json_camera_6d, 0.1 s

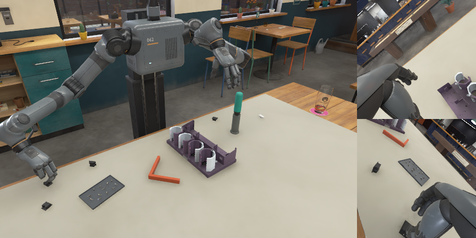R -526 224 971, 1 86 51, 89 22 -39, 31, tips 17 23 123, 26 70 125, 6 70 125, -13 40 66. L 183 -161 1027, 1 86 51, -55 -42 72, 96, tips 17 13 122, 29 -106 123, 6 -107 125, -18 -107 121. Base. Camera 731, -1 -86 -51
{"right": {"position": [-0.526, 0.224, 0.971], "rotation": [0.449, -0.465, 0.763, 0.893, 0.222, -0.391], "gripper": 0.031, "thumb": [0.017, 0.023, 0.123], "index": [0.026, 0.070, 0.125], "middle": [0.006, 0.070, 0.125], "ring": [-0.013, 0.040, 0.066]}, "left": {"position": [0.183, -0.161, 1.027], "rotation": [-0.835, 0.290, -0.467, -0.550, -0.424, 0.719], "gripper": 0.096, "thumb": [0.017, 0.013, 0.122], "index": [0.029, -0.106, 0.123], "middle": [0.006, -0.107, 0.125], "ring": [-0.018, -0.107, 0.121]}, "base": [0.000, 0.000, 0.000]}

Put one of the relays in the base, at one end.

{"right": {"position": [-0.527, 0.228, 0.974], "rotation": [0.448, -0.459, 0.767, 0.894, 0.222, -0.390], "gripper": 0.031, "thumb": [0.017, 0.023, 0.124], "index": [0.025, 0.070, 0.125], "middle": [0.006, 0.071, 0.125], "ring": [-0.013, 0.040, 0.066]}, "left": {"position": [0.184, -0.161, 1.028], "rotation": [-0.835, 0.290, -0.467, -0.550, -0.424, 0.719], "gripper": 0.096, "thumb": [0.017, 0.013, 0.122], "index": [0.029, -0.106, 0.123], "middle": [0.006, -0.107, 0.125], "ring": [-0.018, -0.107, 0.121]}, "base": [0.000, 0.000, 0.000]}
